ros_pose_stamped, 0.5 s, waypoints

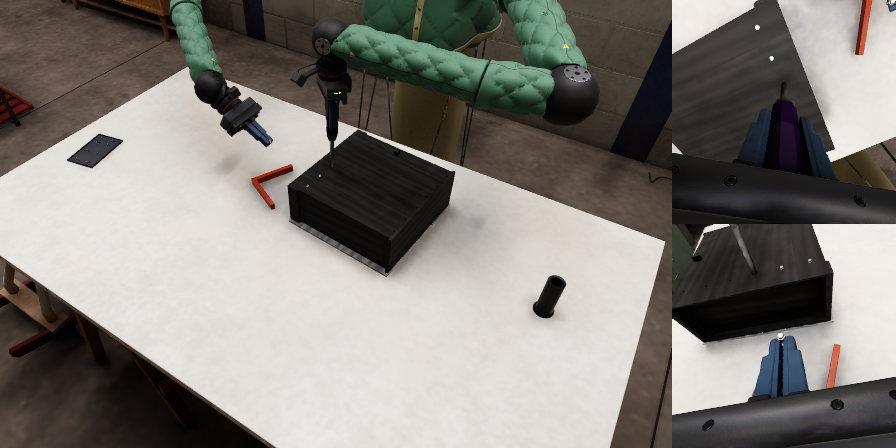R 664 -146 918, 1 86 -51, 100 -2 -2, 2. L 628 43 1035, 0 0 -100, -68 -74 0, 27. Base. Camera 1524 629 1758, -59 -38 -71, -54 84 0
right_pose: {position: {x: 0.6637, y: -0.1458, z: 0.9181}, orientation: {x: -0.624, y: -0.603, z: -0.349, w: 0.354}}
right_gripper: {position: 0.0018}
left_pose: {position: {x: 0.6277, y: 0.0428, z: 1.0345}, orientation: {x: 0.931, y: -0.364, z: 0.002, w: 0.000}}
left_gripper: {position: 0.0273}
base: {forward: 0.0000, left: 0.0000, turn_left: 0.000}

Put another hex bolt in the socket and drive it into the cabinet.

right_pose: {position: {x: 0.6599, y: -0.1348, z: 0.9206}, orientation: {x: -0.616, y: -0.609, z: -0.354, w: 0.353}}
right_gripper: {position: 0.0000}
left_pose: {position: {x: 0.6275, y: 0.0419, z: 1.0292}, orientation: {x: 0.931, y: -0.364, z: 0.001, w: 0.000}}
left_gripper: {position: 0.0175}
